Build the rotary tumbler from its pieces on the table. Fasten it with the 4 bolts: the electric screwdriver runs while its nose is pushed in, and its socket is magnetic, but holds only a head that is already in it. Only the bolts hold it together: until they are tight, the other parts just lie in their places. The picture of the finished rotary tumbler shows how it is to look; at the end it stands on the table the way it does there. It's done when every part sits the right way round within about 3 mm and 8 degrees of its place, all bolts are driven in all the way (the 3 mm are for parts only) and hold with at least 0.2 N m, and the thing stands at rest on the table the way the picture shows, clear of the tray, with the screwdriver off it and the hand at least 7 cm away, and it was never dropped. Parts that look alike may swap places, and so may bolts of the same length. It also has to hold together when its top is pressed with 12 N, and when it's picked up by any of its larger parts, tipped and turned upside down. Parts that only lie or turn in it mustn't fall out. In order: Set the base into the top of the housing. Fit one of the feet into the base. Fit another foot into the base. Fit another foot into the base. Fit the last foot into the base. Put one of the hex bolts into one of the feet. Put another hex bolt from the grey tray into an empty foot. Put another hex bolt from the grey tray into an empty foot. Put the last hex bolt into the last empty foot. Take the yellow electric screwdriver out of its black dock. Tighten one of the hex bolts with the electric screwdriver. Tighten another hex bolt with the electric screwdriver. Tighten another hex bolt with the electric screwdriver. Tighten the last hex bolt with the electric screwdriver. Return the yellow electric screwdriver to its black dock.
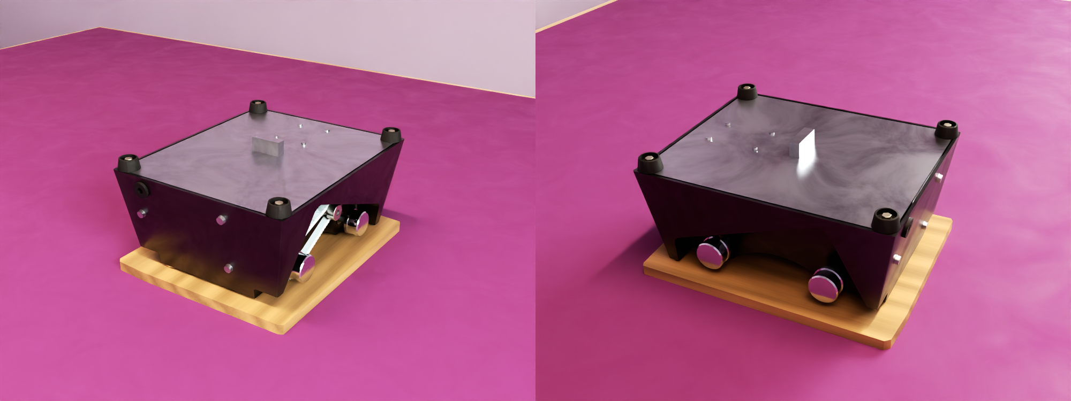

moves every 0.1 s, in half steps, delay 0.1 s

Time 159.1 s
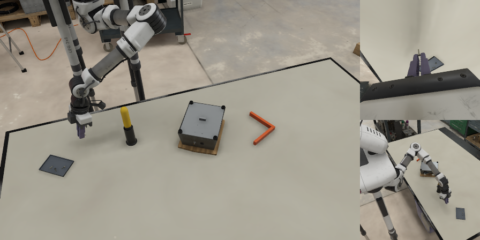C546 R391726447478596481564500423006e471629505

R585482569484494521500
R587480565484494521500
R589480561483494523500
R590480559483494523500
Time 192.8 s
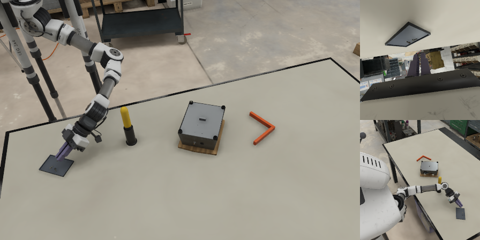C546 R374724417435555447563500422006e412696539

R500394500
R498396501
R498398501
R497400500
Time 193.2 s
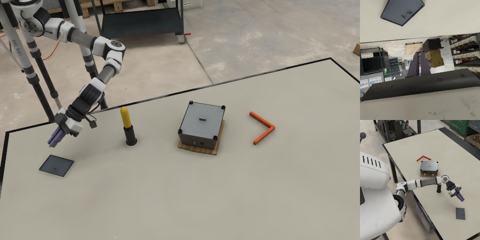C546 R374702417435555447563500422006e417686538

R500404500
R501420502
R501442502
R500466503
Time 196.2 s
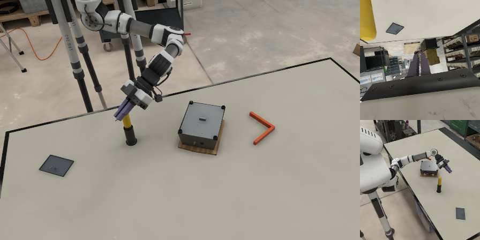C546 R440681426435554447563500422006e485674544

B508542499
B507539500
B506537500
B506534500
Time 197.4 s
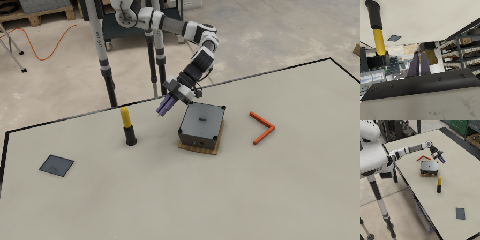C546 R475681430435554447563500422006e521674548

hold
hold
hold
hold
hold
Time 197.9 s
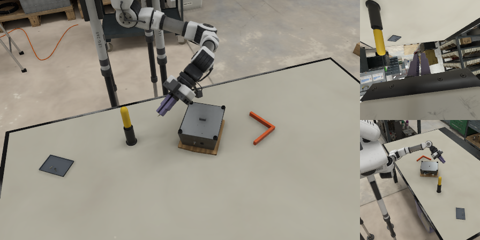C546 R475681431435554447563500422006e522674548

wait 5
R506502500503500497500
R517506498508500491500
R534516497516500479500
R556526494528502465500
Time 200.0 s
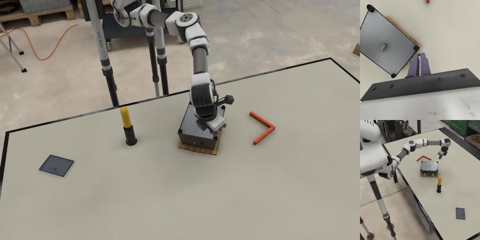C546 R525707428525594521561502421006e503641506

R511540501
R504522502
hold
hold
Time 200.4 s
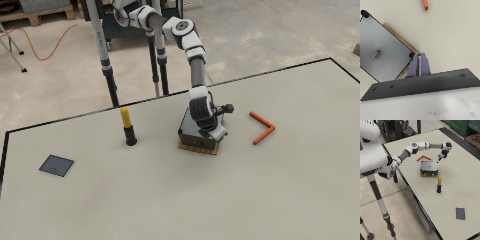C546 R528714428531592525561501420006e499646502

hold
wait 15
R498500501
R491500511502500499500
R484500521503500497500
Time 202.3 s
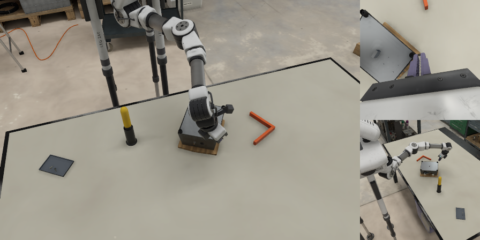C546 R528714428531592525560501420006e499646502

R484502524505500496500
R487502522
R492504512
hold
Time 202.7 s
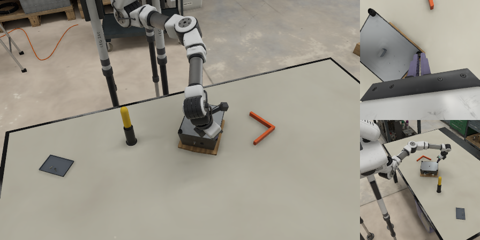C546 R524714432533590527560502420006e502644505

hold
hold
R500500500502500499500
hold
hold
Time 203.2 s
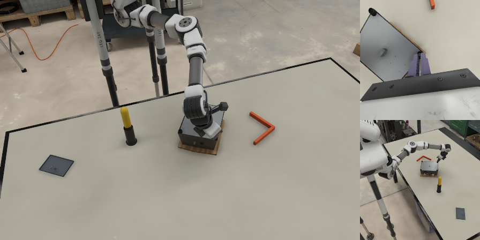C546 R525715432533590528561502420006e502644505

hold
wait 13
R500502500500500503500
R500506500
R500506500
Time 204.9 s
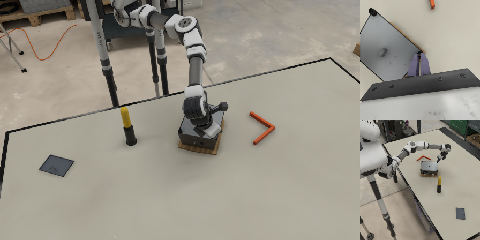C546 R524715432532590528560503420006e502645505

R500506500498500501500
R500506500
R500506500
R500506500
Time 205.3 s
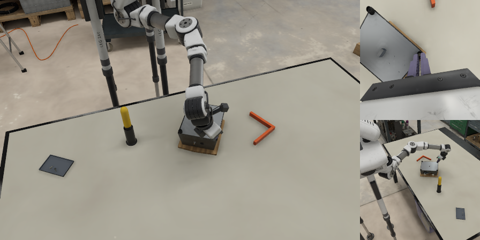C546 R525716432532591527561503420006e503645505

R500504500
R500502500
hold
hold
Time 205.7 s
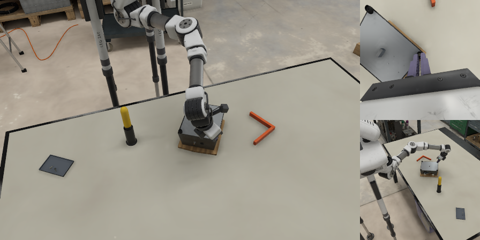C546 R524717432532591527560503420006e503646505

hold
hold
hold
hold
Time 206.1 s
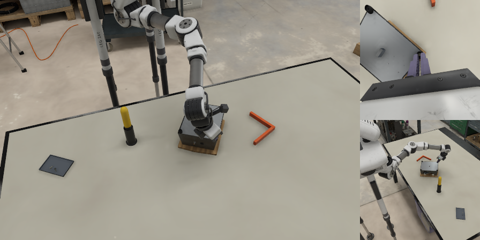C546 R524717432532591527560503420006e503646505

hold
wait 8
R500500500499500496500
R501500502498500489500
R501500502497500487500
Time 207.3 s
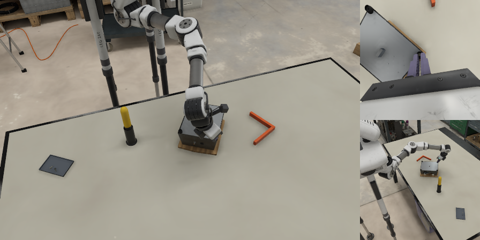C546 R524717432532591527561502420006e503646505

hold
R500502500
hold
R500504500
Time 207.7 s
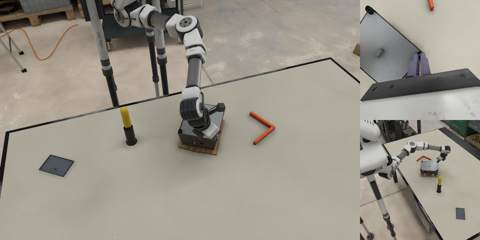C546 R525717433538589526561497421006e503645506

hold
R500504500
hold
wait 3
Re496490498
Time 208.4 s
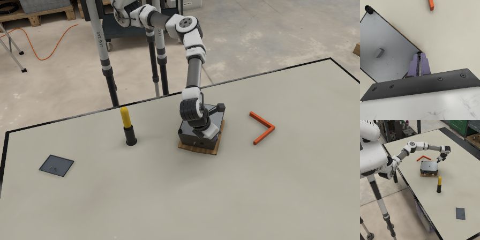C546 R525717433538589526561497420006e503645506

hold
hold
hold
hold
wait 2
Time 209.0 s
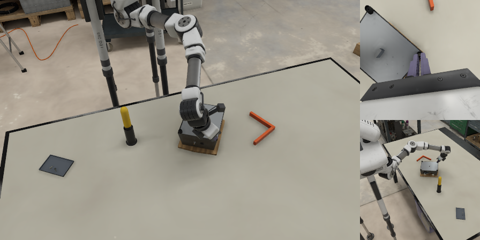C546 R525717432538589526561498420006e502643505

hold
hold
hold
R500500500
R500500500500500500514
R500500500500500500507
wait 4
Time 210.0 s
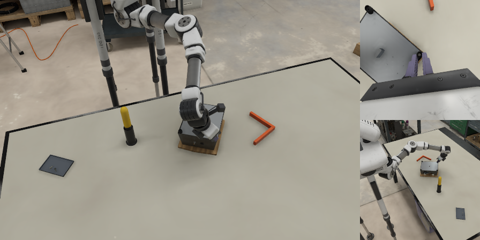C546 R525717433538589526561497420013e502643505

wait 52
R500498500
R500486500
R496470498
R471462491495492507500
R439462478490484513500
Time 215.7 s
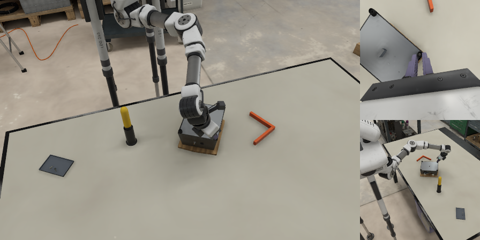C546 R524713432537589526561497421013e502642505

R413478466484478519500
R402496463482474518500
R397510462480472520500
R394514459480472520500
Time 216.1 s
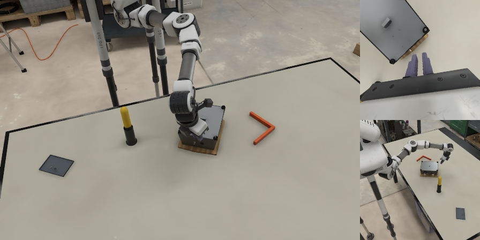C546 R506710426522595520573497432013e500641504

R395514461477472520500
R397514462476474518500
R398514464476474515500
R396514465476472515500
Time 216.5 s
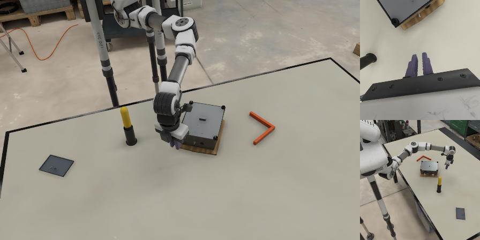C546 R485712418507599507585498448013e499643502

R395516469473472515500
R394514472472472513500
R391514475472472511500
R391514477471472509500
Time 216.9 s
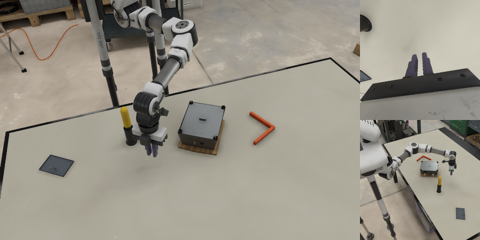C546 R467715412499600492593498464013e499646501

R391516483471472509500
R392516487471472509500
R392518490471472506500
R393518495471472503500
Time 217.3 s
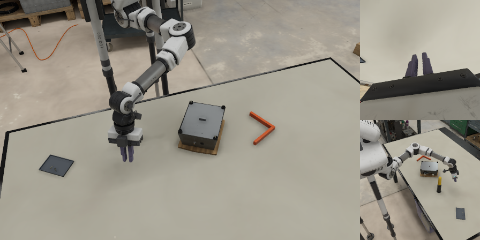C546 R442719408497595470599499485013e496646498

R392518497470472502500
R393516502470472502500
R395514503472472501500
R398512503472472498500
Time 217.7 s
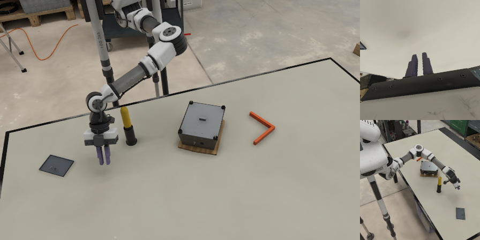C546 R420722407503587451600499505013e488647492

R398512503472472498500
R396514508473474497500
R397514512474474494500
R398516516472474492500
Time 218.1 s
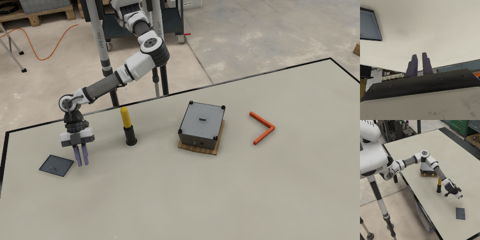C546 R399725408516577438597499524013e471652482

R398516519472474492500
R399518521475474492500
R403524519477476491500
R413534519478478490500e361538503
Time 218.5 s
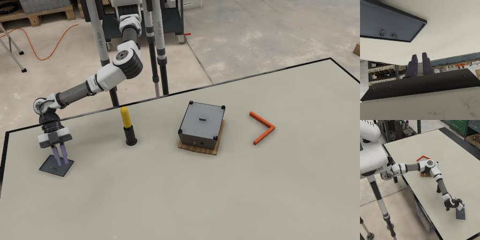C546 R378728412532563429591500541013e445659475

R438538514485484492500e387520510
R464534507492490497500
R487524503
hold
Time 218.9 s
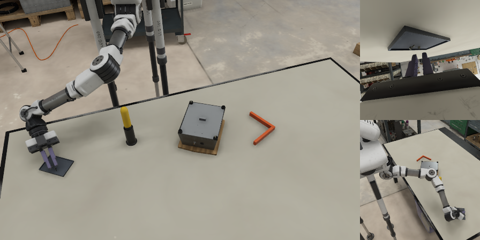C546 R367736414542555428586500551013e423665477

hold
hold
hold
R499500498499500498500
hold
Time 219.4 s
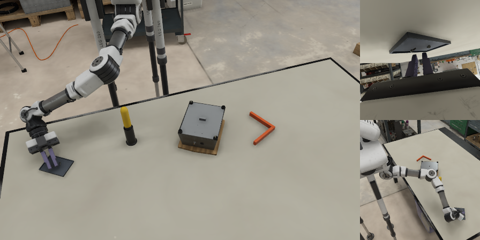C546 R367736414542555428586500551013e422666477

hold
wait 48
R500496500
R500484500501500502500
R498474501505502503500
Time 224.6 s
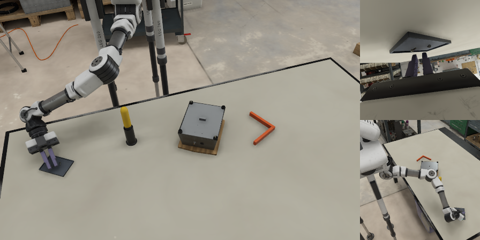C546 R367736414543554427586500551013e421666477

R498468510519508510500
R498470523536516517500
R501472528545520522500
R498480531551522522500
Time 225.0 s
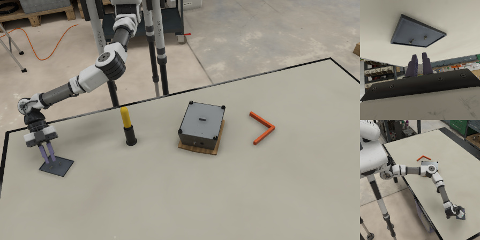C546 R366729417532569435590500544013e429661475

R496484532552522521500
R496484532552522518500
R497484534554522517500
R496486532553522515500
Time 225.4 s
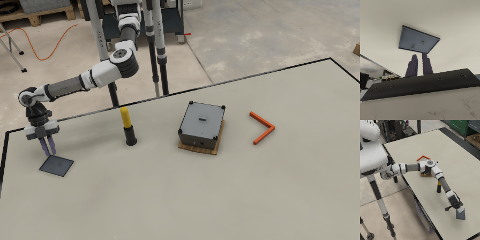C546 R365726424513591460596499529013e442658475

R498490531553520513500
R498496528548518509500
R500502521536514506500
R499508514522510505500
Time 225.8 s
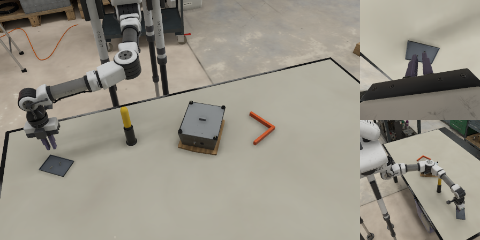C546 R365724429502599489599500517013e445660476

R498508507513504502500
hold
R500500500500500500500
hold
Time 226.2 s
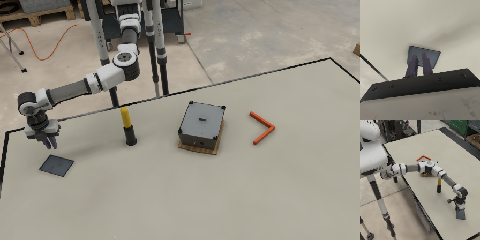C546 R365725431500600500599500513013e443662476

hold
R500500500
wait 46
R502502499496500498500
R503504495487498498500
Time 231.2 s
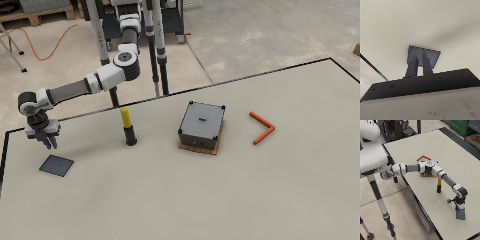C546 R365725431500600500599500513013e444662476

R504508489473496497500
R505512485459494495500
R508518482448492492500
R507520481441492490500
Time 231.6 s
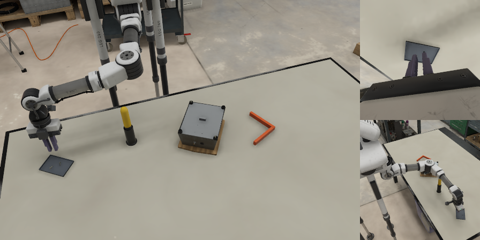C546 R366727429503598479599500516013e447660476

R506520479440492488500
R507520481440492488500
R510522481440492488500
R508522482441492487500
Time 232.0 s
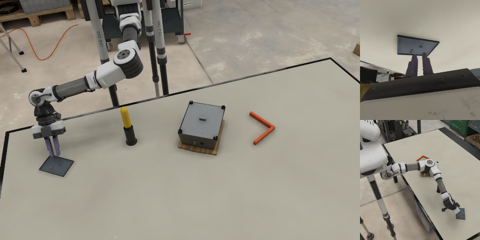C546 R368731425513580441598500522013e446659476

R507522484450492488500
R504520486462494490500
R503516492476496494500
hold
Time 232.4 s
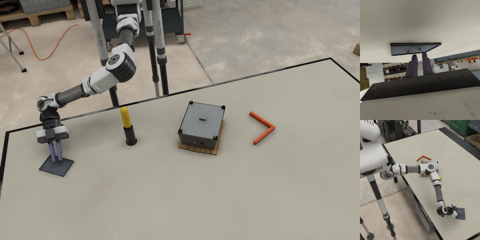C546 R369736421522556420596500527013e438663475

hold
hold
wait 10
R500502500
R504506502
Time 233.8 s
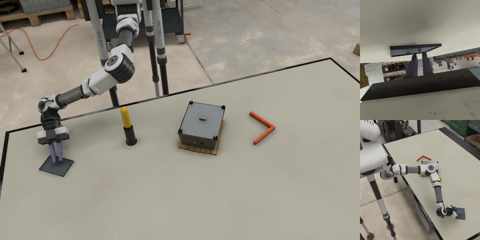C546 R369736421523554419596500527013e437664476

R507510502500502500500
R504512502
R501510502
R500508500
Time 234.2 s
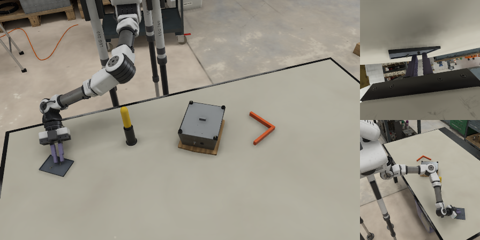C546 R370738422522554419596500526013e437665476

hold
R500502500
R500502500
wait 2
Re508522503
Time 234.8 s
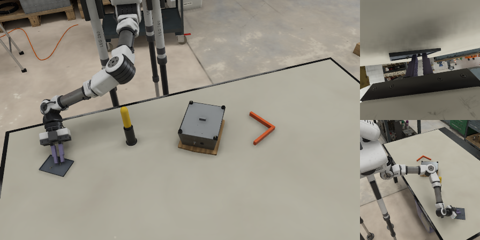C546 R370739422522554419596500526013e437666476

hold
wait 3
R500502500500500500487
hold
hold
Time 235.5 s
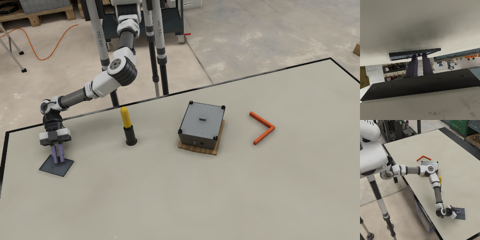C546 R370739422522554419596500526013e438668476

hold
hold
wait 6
Re510526505
hold
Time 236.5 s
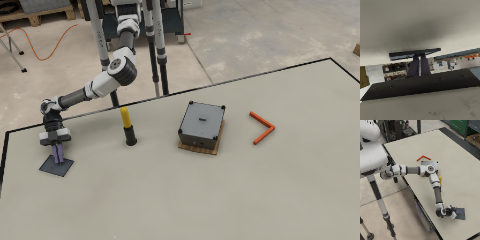C546 R370739422522554419596500526006e438668476

hold
hold
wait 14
R502490499e499482496
R503474497e498458491
